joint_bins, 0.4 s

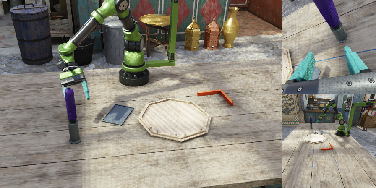R joints 24 32 -36 107 -82 -72 -79, 396 -288 892, 69 18 -70, -1 -97 -25, 70. Camera 1481 -205 1527, -86 14 -50, 16 99 1

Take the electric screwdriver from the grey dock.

164 146 143 108 158 90 74 189
